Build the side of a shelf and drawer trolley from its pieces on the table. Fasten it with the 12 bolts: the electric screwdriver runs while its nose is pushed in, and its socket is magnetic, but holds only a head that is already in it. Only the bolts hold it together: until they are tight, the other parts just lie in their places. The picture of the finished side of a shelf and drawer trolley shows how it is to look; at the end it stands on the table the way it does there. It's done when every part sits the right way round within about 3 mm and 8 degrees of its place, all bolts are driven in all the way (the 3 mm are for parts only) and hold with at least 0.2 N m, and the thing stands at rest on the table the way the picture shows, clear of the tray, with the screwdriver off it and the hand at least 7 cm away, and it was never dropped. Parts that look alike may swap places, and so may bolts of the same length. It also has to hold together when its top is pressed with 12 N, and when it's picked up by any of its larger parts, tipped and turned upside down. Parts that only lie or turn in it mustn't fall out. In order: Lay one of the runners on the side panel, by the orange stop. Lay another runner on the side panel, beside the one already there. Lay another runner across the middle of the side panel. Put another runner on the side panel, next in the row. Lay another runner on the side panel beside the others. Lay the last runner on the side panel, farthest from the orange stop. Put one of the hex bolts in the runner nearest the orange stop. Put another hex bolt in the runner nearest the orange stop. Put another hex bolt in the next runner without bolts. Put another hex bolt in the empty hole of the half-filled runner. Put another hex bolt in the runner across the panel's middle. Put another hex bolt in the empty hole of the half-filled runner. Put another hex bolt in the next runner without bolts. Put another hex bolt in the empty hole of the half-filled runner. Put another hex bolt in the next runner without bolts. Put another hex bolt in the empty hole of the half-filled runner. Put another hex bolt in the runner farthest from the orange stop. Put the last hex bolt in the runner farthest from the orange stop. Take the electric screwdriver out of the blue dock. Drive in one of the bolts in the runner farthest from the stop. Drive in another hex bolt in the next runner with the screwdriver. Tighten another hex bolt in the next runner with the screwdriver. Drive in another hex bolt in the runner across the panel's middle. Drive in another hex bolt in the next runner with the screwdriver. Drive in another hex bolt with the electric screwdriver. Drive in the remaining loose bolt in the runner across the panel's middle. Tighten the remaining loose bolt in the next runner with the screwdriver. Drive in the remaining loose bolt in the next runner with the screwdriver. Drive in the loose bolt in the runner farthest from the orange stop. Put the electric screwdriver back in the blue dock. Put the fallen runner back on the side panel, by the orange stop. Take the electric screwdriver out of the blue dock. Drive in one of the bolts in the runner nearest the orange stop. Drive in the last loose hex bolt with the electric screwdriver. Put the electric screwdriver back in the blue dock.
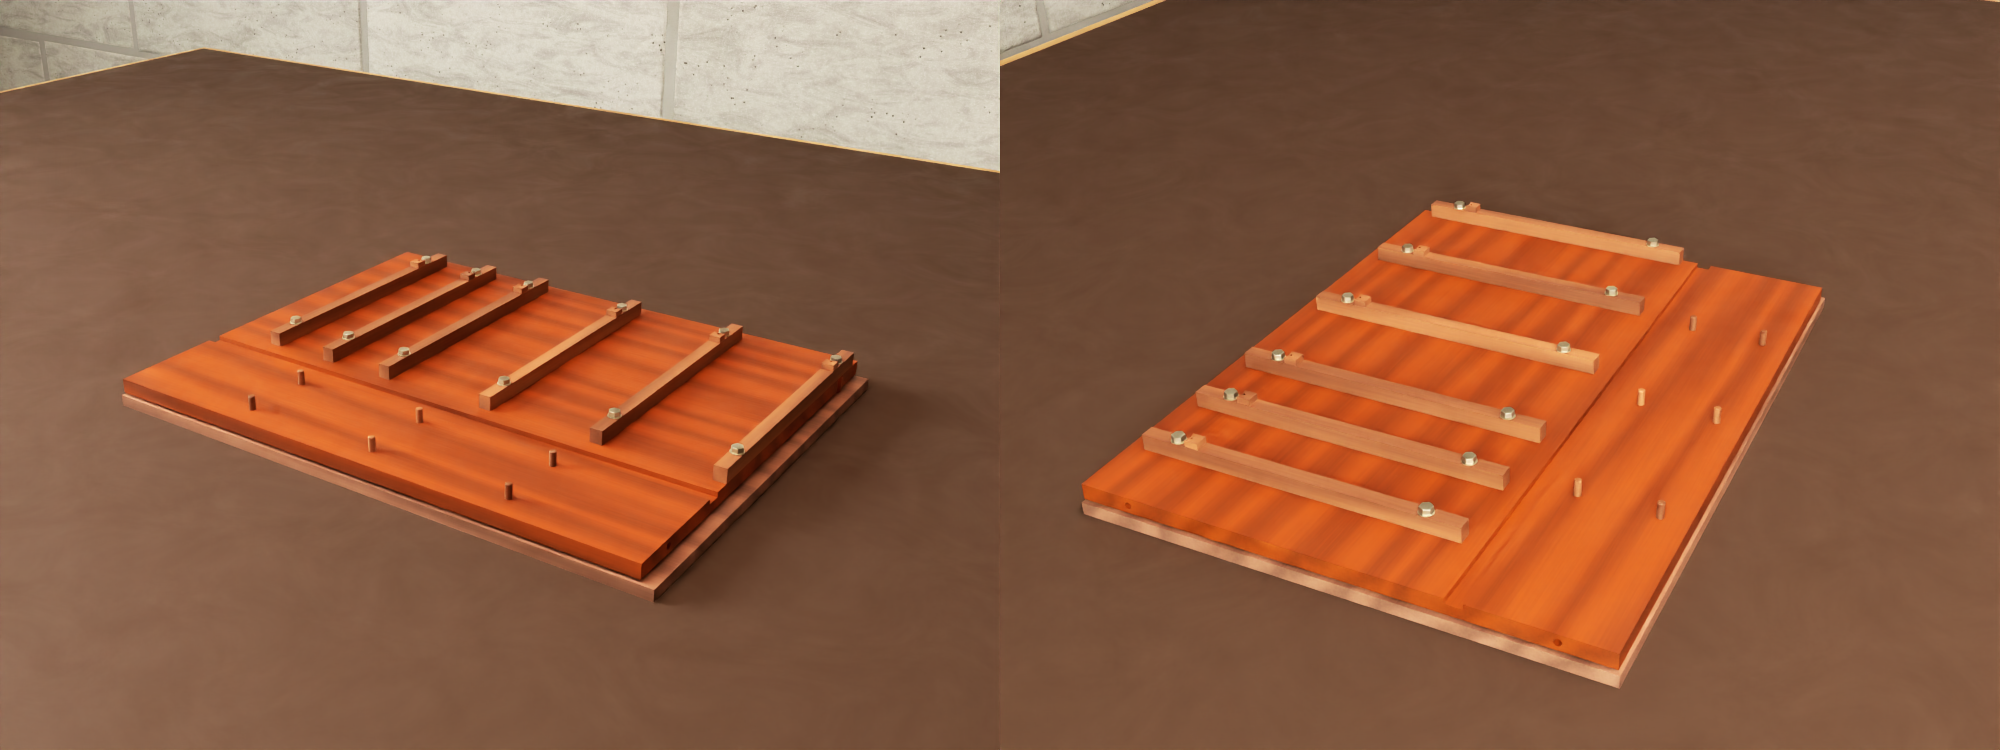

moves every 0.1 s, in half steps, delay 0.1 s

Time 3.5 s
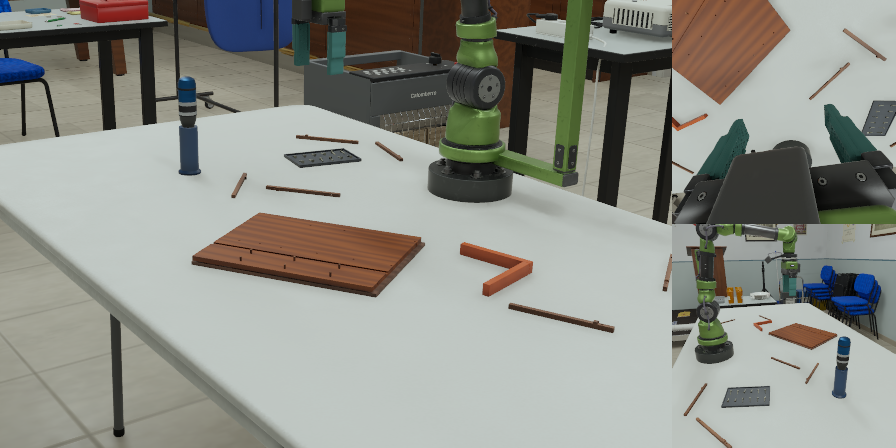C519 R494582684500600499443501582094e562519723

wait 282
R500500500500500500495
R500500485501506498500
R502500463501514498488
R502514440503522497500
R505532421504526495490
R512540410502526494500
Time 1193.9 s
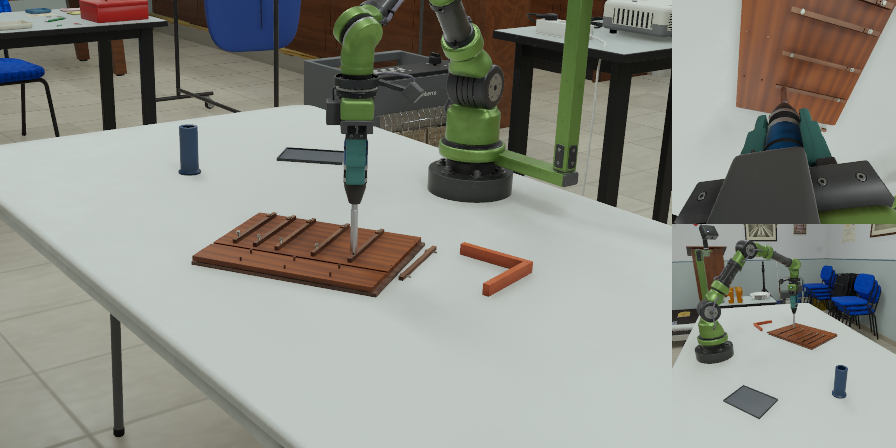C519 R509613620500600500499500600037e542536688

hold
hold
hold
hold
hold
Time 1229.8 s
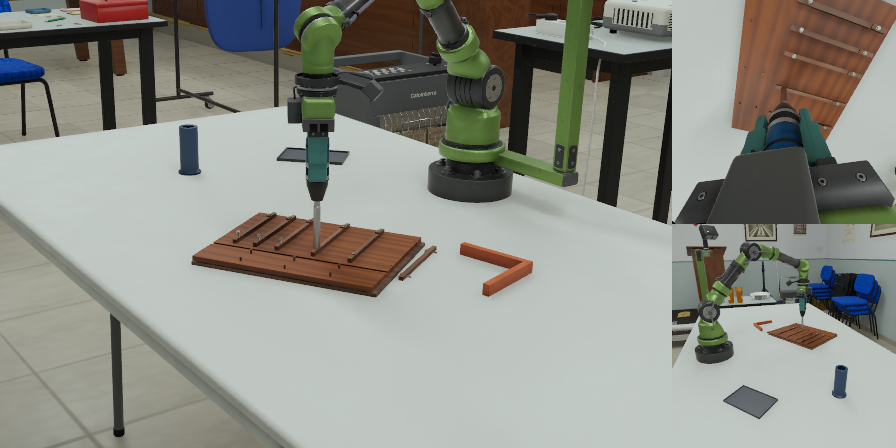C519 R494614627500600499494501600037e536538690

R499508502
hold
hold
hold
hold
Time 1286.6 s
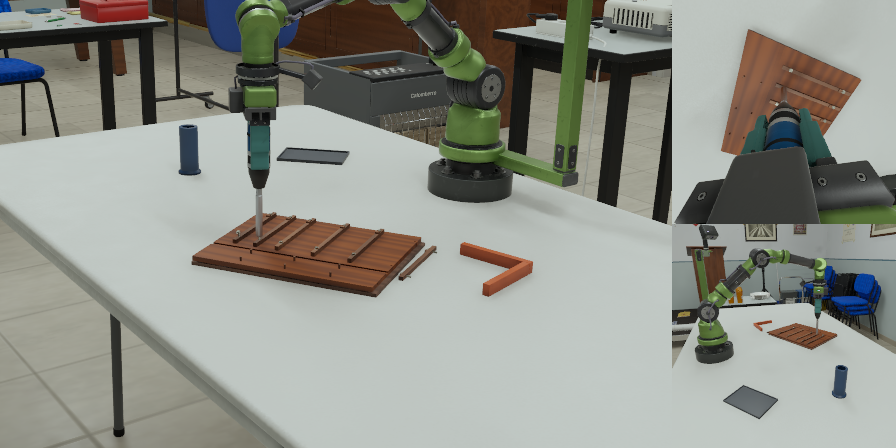C519 R470612637499600500484500599037e525544692

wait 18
R502500499
hold
hold
hold
hold
R502502501
hold
hold
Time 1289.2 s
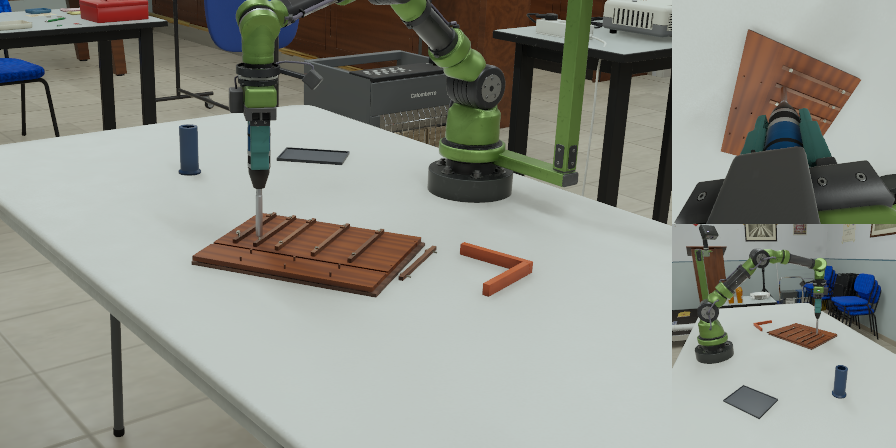C519 R470612636499600500484500599037e525544692

hold
hold
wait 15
R501500498
hold
hold
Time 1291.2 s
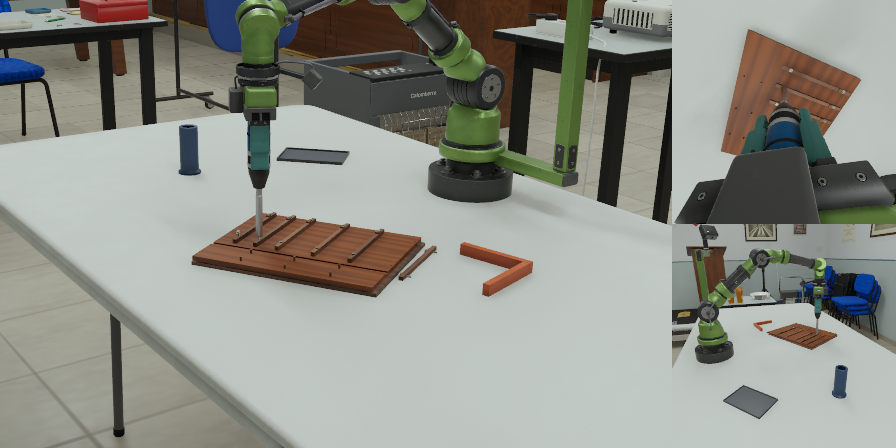C519 R470612636500600500484500599037e525545692

hold
R502502501
hold
hold
hold
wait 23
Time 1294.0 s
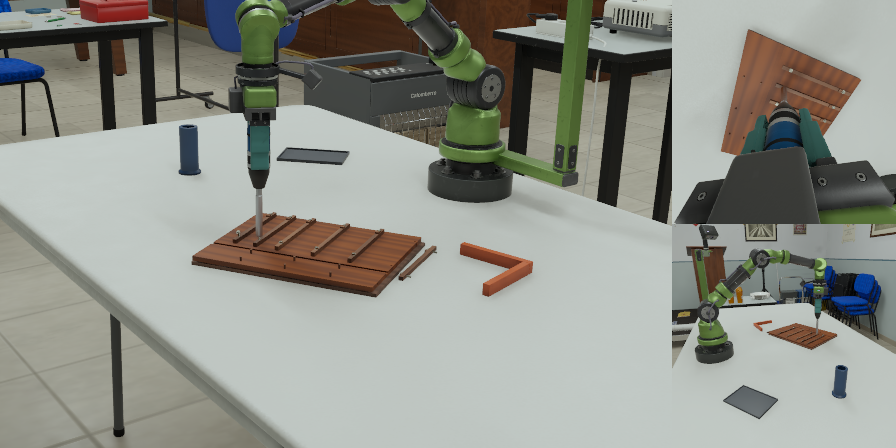C519 R470612636499600500484500599037e525545692

hold
hold
hold
hold
hold
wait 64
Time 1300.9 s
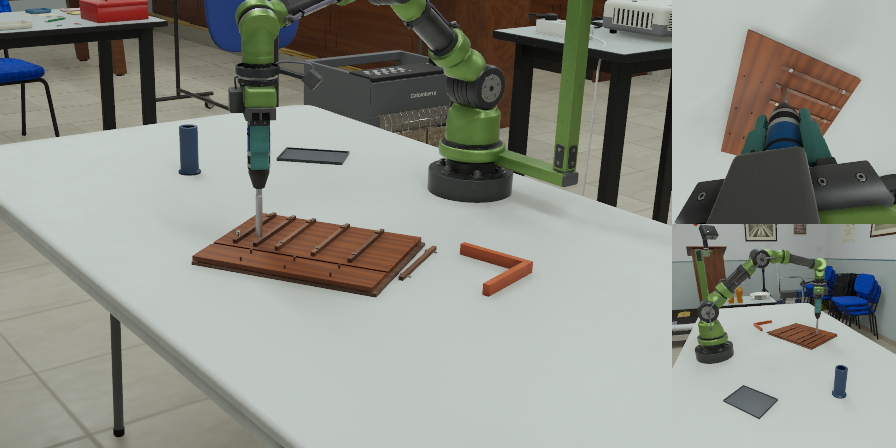C519 R470612636499600500484500599037e525545692

hold
hold
hold
hold
hold
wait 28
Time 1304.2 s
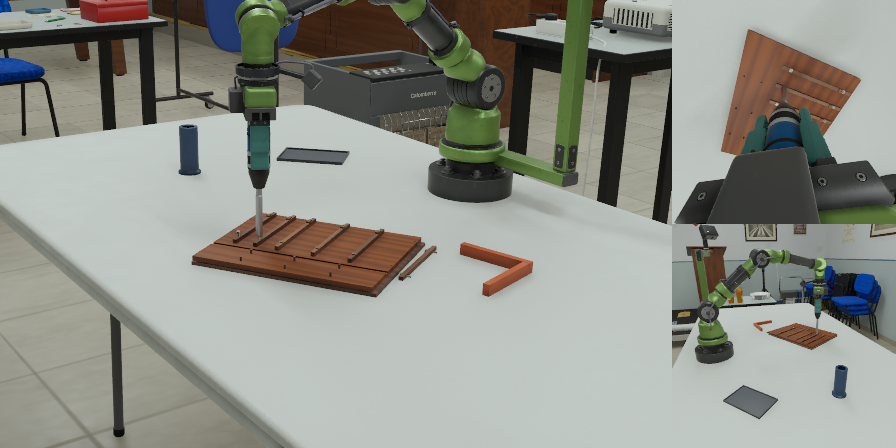C519 R470612636499600500484500599037e525545692

hold
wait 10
R500502500
hold
R500504500
R500506500
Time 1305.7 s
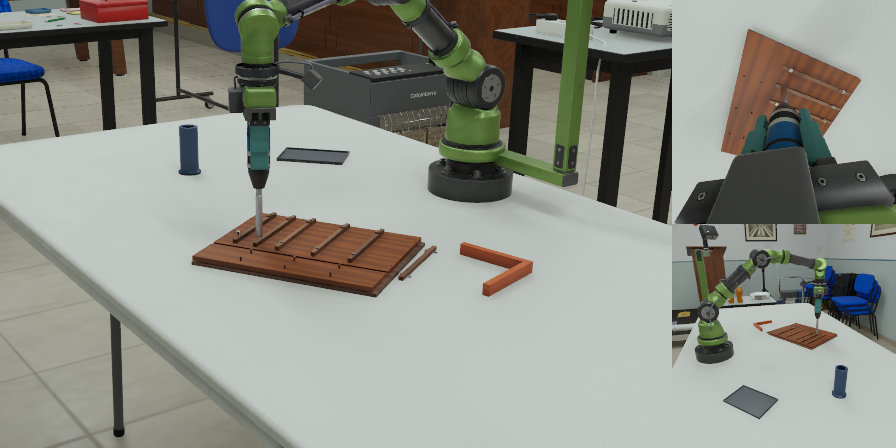C519 R470612636500600500484500599037e525545692

R500508500
R499510502
hold
R502508501
hold
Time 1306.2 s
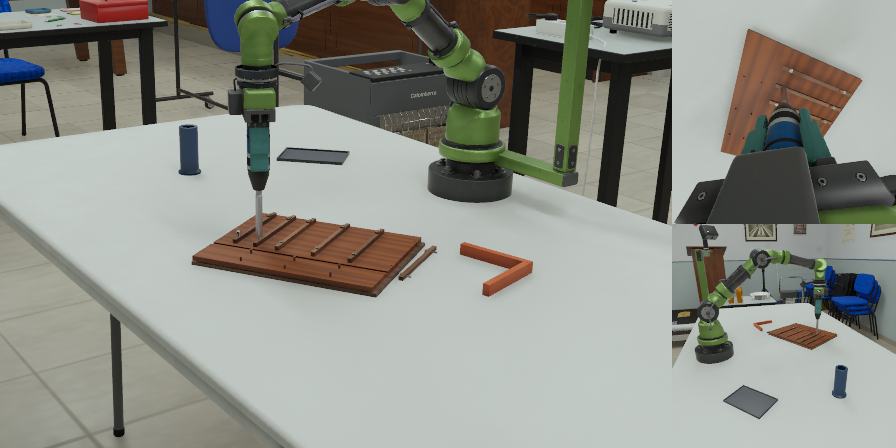C519 R470613637500600499484501599037e525545692

hold
hold
hold
hold
hold
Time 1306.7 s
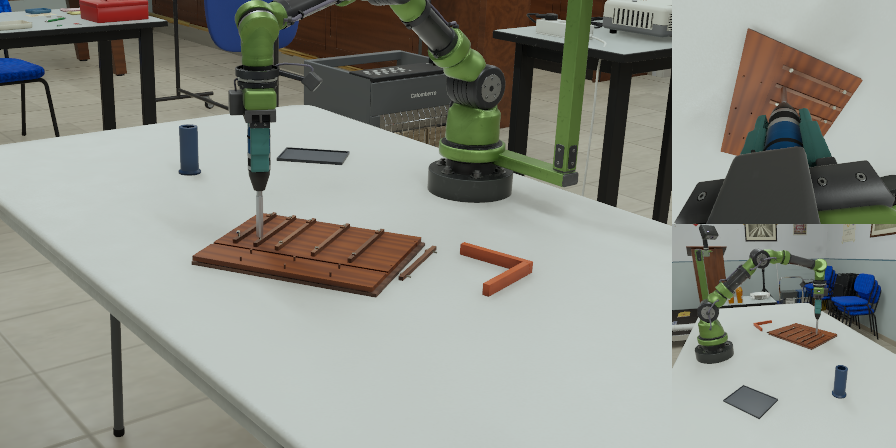C519 R470613636500600499484501599037e525545692

hold
R498508501
hold
hold
hold
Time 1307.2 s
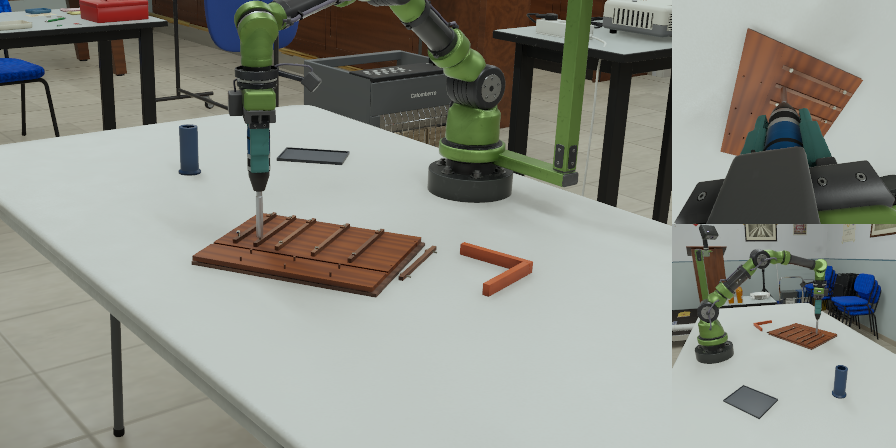C519 R470614636500600499484501599037e524545692

R500506500
R500500500
R499494502
R499496502
hold
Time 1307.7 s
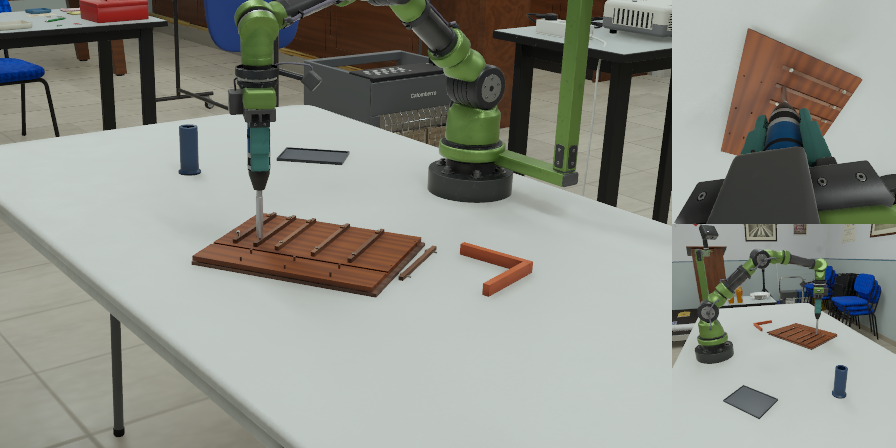C519 R470613636500600499484501599037e525545692

hold
hold
hold
hold
hold
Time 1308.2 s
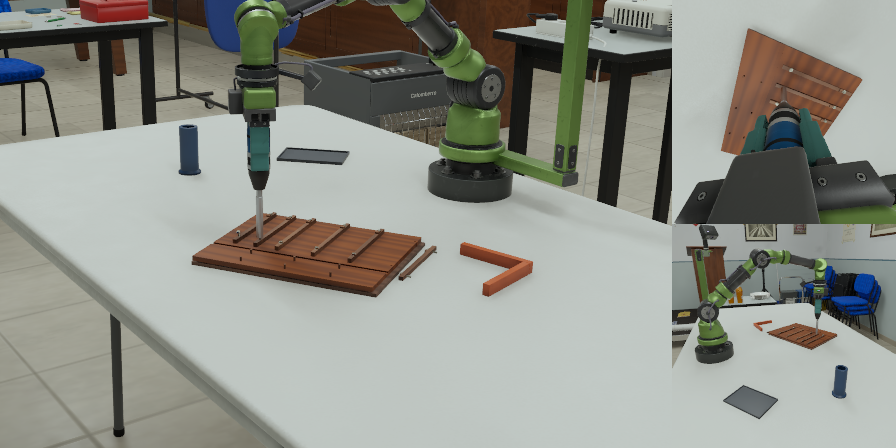C519 R470613637500600499484501599037e525545692

hold
hold
hold
hold
hold
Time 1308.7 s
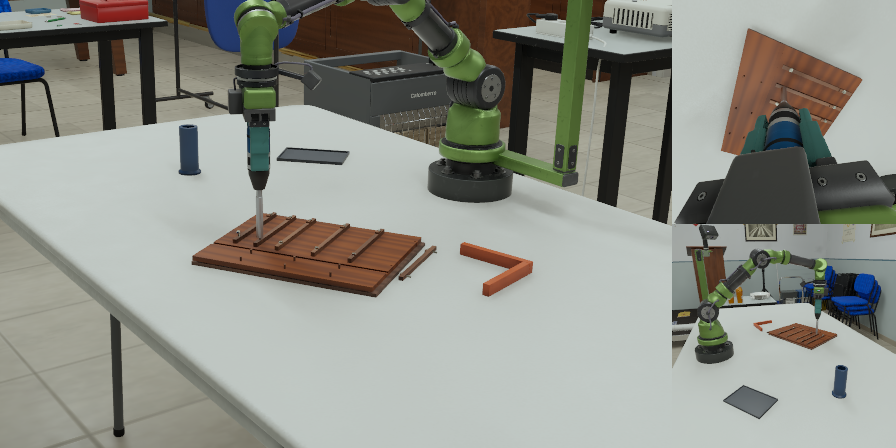C519 R470613637500600499484501599037e525545692

hold
hold
hold
hold
hold
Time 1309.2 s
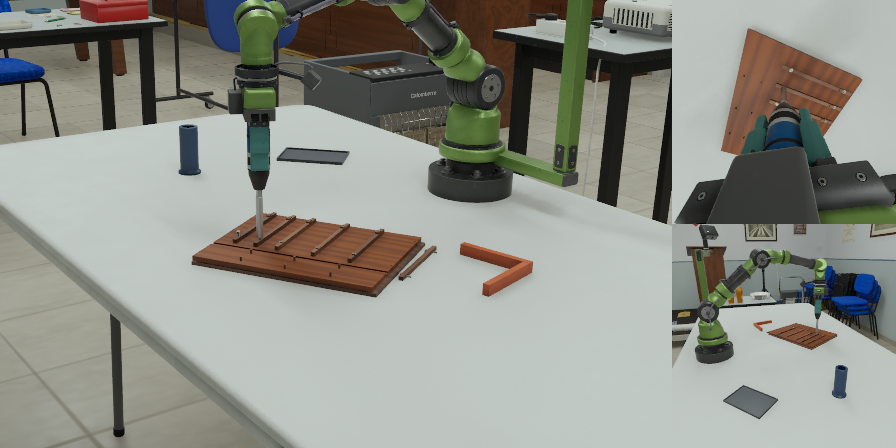C519 R470613637500600499484501599037e525545692

hold
hold
hold
R500504500
R500508500
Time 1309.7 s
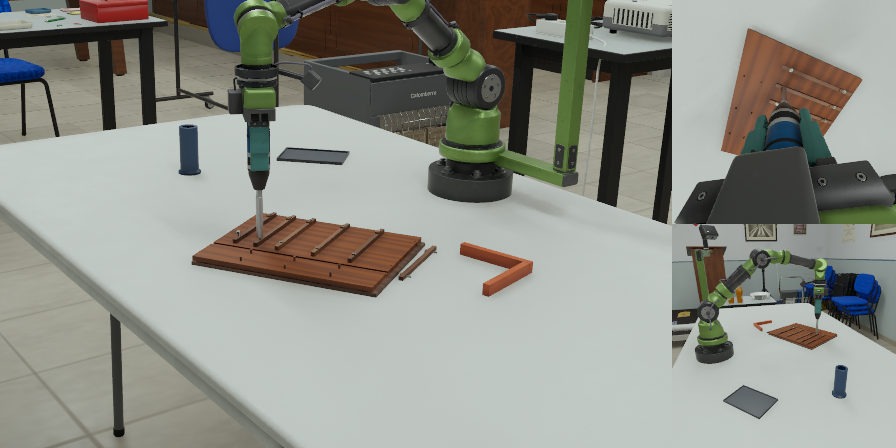C519 R470613637500600499484501599037e525545692

R500512500
hold
hold
hold
hold
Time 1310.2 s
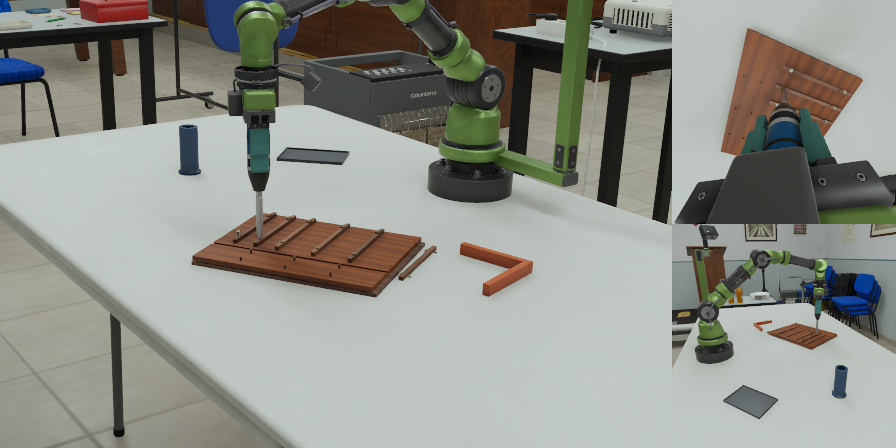C519 R470614636500600499484501599037e524545692

hold
R500508500
hold
R500508500
hold
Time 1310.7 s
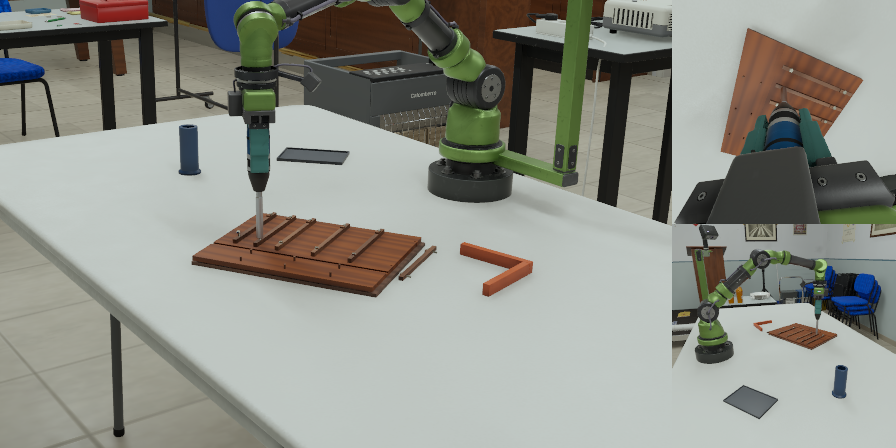C519 R470614636501600499484501599037e524545692

R500508500
R500510500
hold
hold
hold
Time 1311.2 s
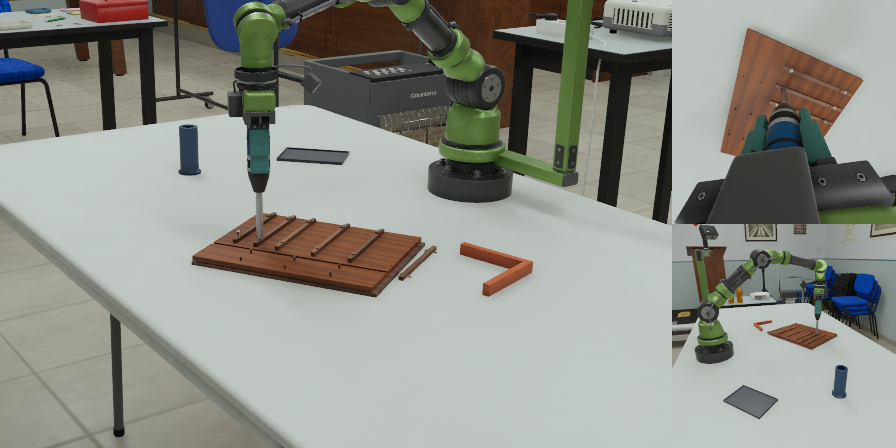C519 R470614636501600499484501599037e524545692

hold
hold
hold
hold
hold
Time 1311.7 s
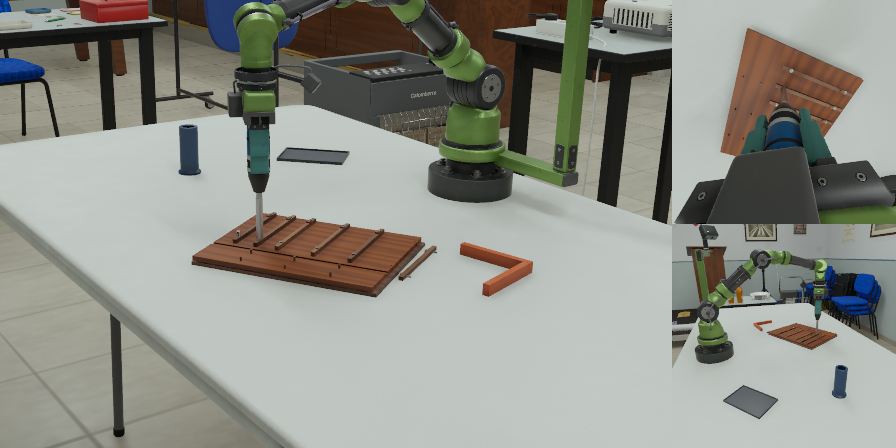C519 R470614636501600499484501599037e524545692

hold
hold
hold
R500508500
hold
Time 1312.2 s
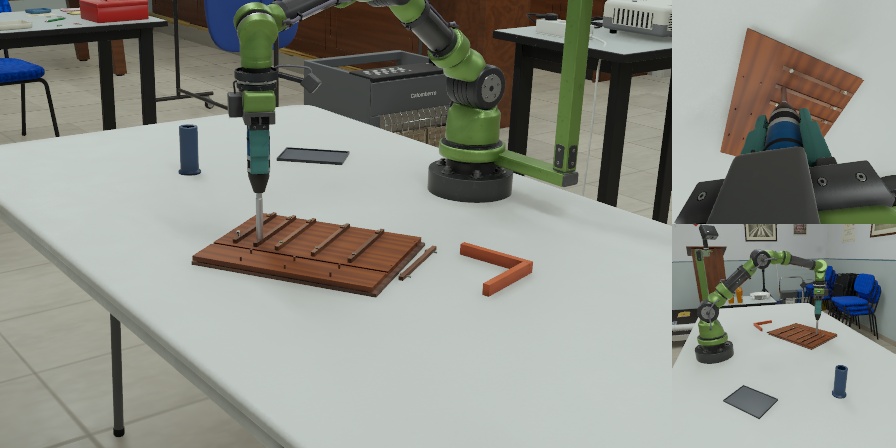C519 R470614636501600499484501599037e524545692

R500508500
hold
R500508500
hold
hold
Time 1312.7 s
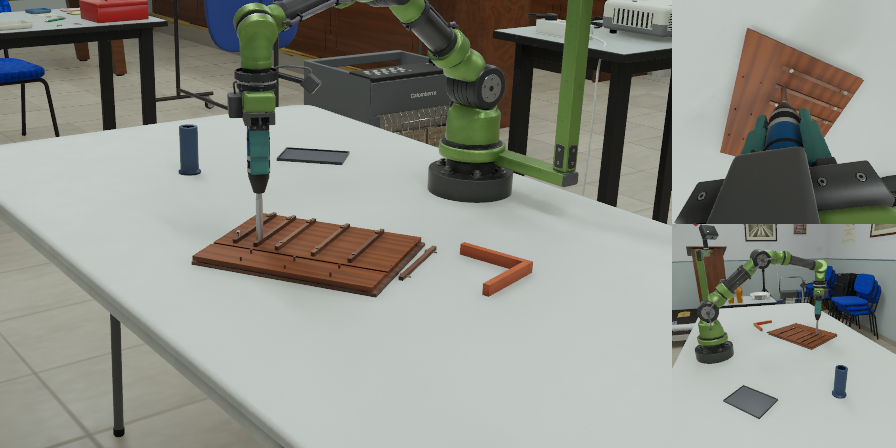C519 R470614636501600499484501599037e524545692

R499508502
hold
hold
hold
hold
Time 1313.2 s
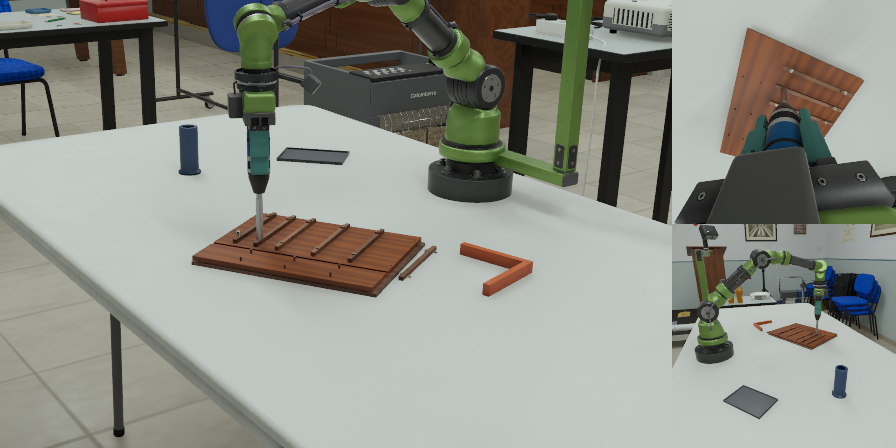C519 R470615636501600499484501599037e524545692

hold
hold
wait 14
R500506500500498500500
R500504500500494500500
R500502500500490500500
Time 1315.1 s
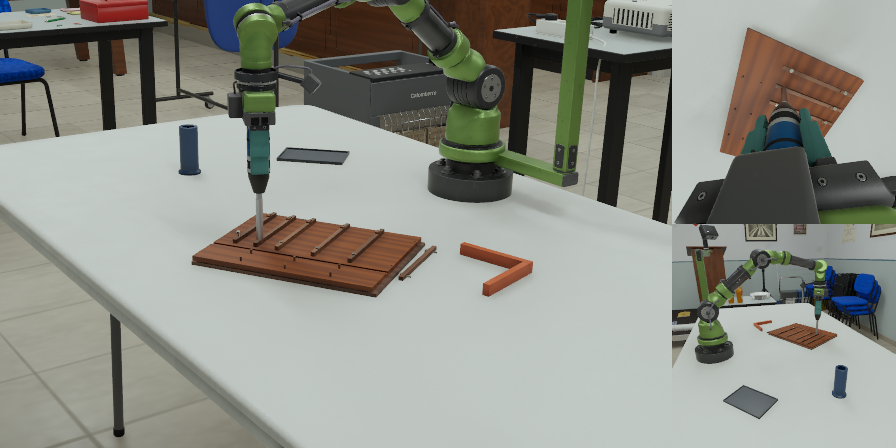C519 R470614636501600499483501598037e524545692

R500500500
R500498500
R500498500
R500496500
hold
R500494500
R500492500
R502490501
hold
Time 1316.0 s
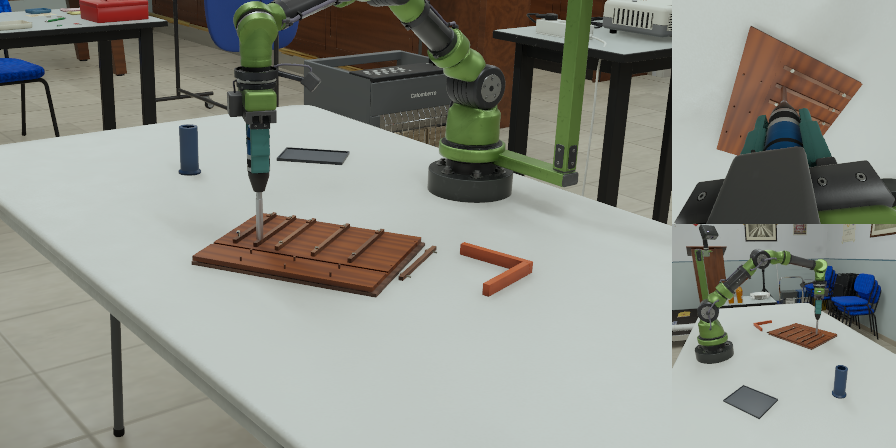C519 R470614637501600499479501598037e524545692

hold
hold
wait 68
R500494500500502500500
R500484500500508500500
R486478505
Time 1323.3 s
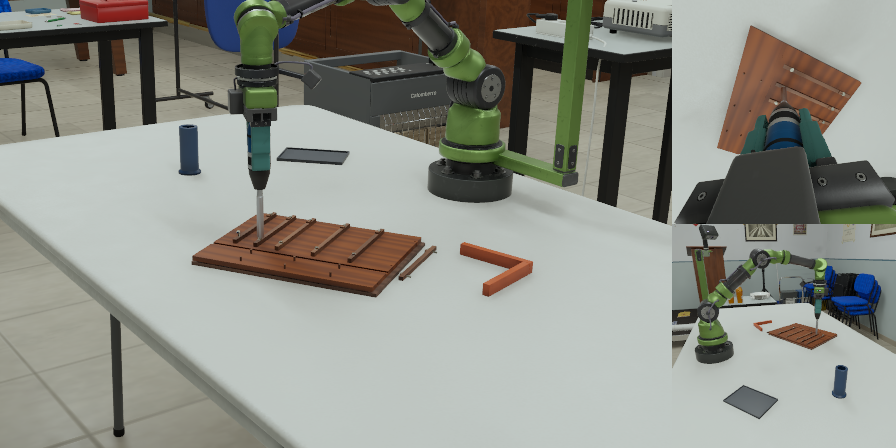C519 R470612637501600499480501598037e525545692

R461476508500500500500
R447484512502494501500
R450492517501494502500
R465498513499496502500
R484498506
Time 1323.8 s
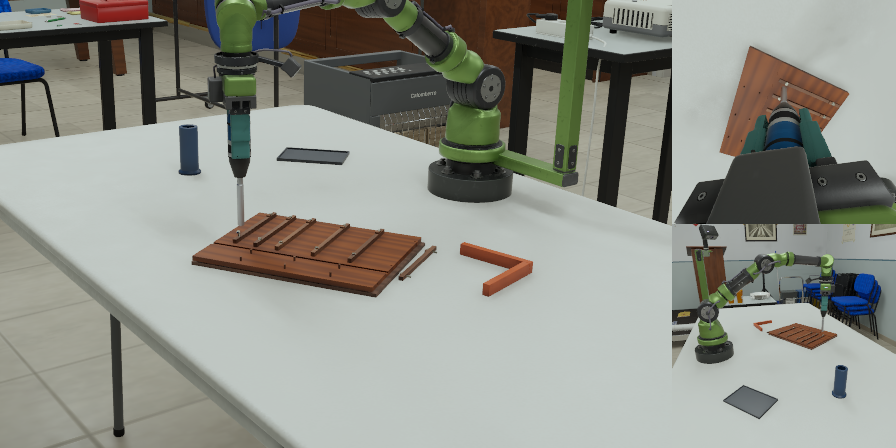C519 R460608640500600500479500598037e519552691

R498498501
hold
hold
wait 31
R502498501
R506502500
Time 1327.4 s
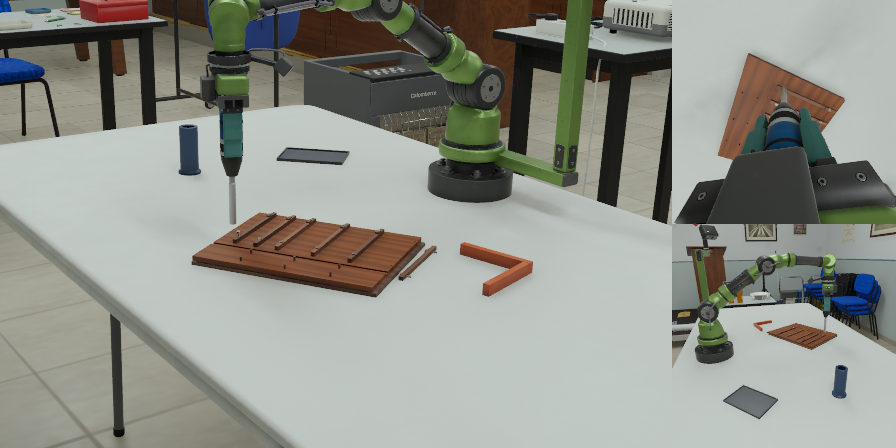C519 R459608640500600499479500598037e519552691

R510506501
R510508503
R508506502
R504504501
R500504500
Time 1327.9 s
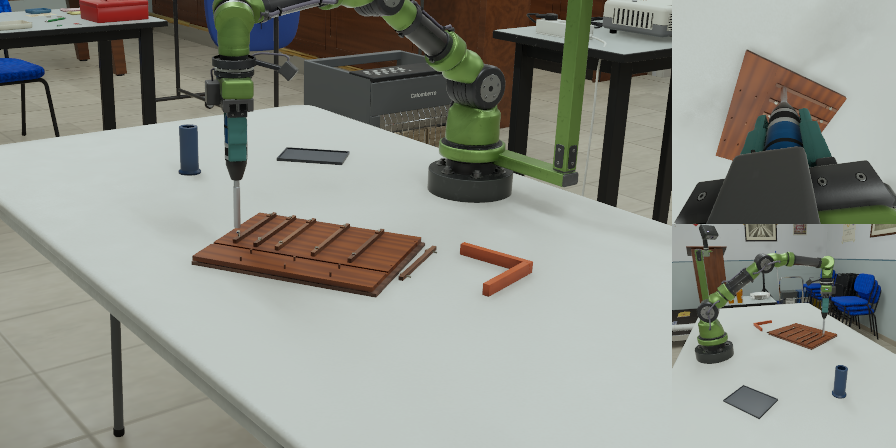C519 R461610640500600499479500598037e520549692

hold
R500502500
R500502500
R502502501
R502502501
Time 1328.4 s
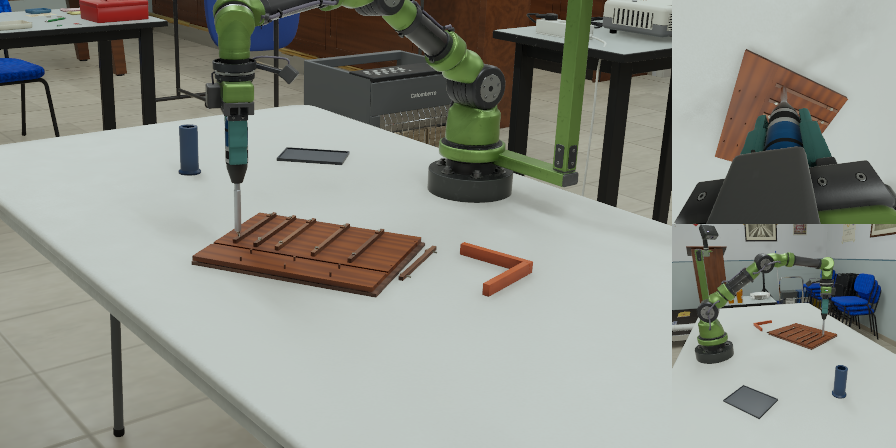C519 R461612640500600499479501598037e520549692

R500502500
R500502500
hold
R502502501
R502502501500518500500
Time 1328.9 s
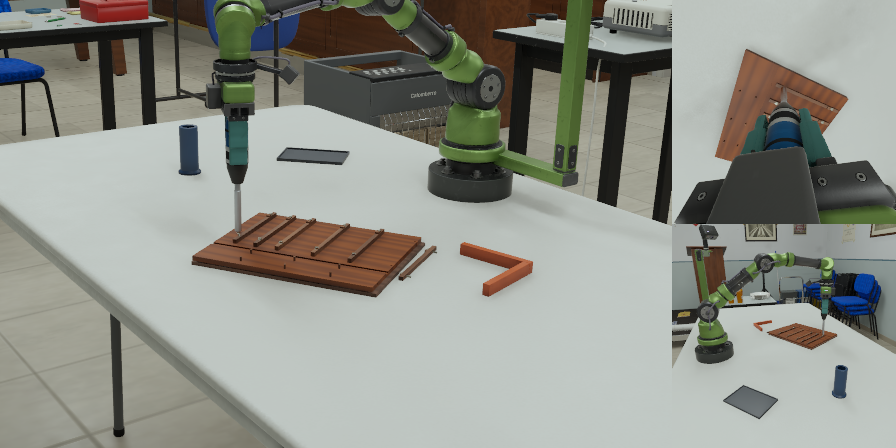C519 R461612640500600499479501598037e520549692

R500504500500558500500
R500504500500592500500
R500502500500608500500
R500502500500592500500
R500502500500550500500
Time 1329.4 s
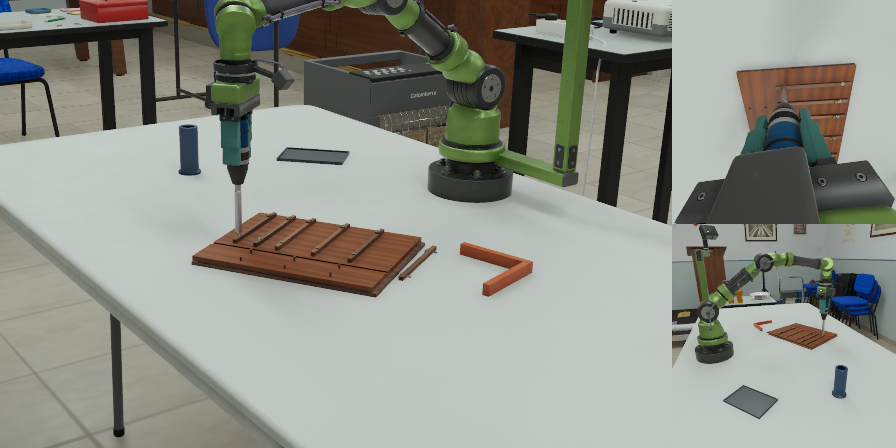C519 R461612641500600499546501589037e522549690

hold
hold
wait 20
R500498500
R500492500
R500486500
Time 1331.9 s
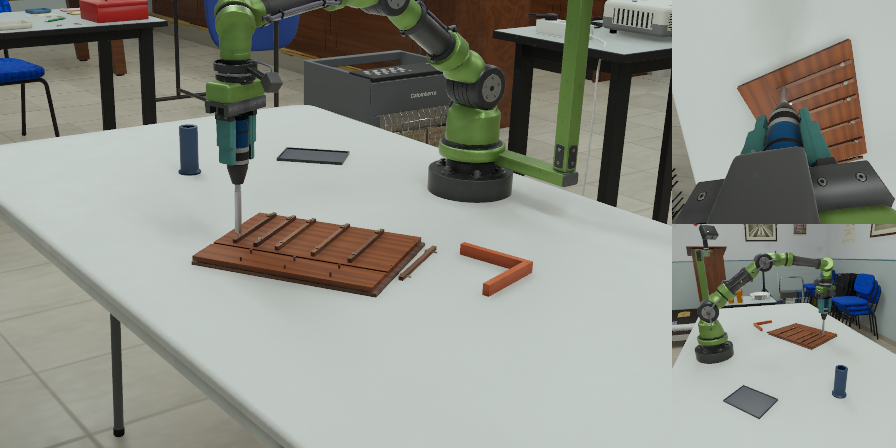C519 R461612641500600500557501582037e522549690

R498480499500500500500
R493480502
R487488509
R487494509
hold
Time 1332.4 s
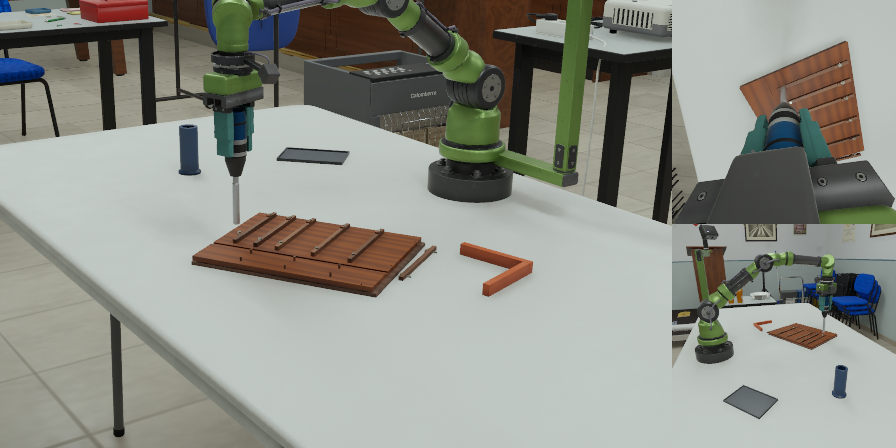C519 R460609641500600500557500582037e522550690

hold
hold
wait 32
R504500499
R507504496
R510506494
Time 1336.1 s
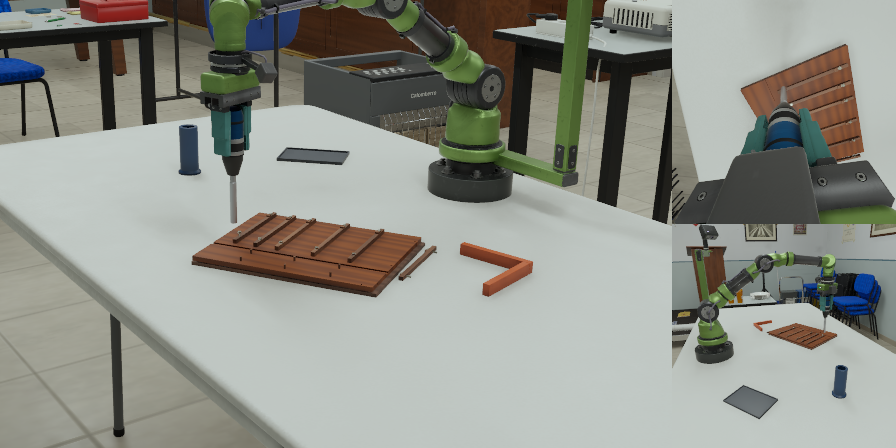C519 R460609642500600500557500582037e522550690

R509508496
R507506498
R503504497
R501502498
R500504500
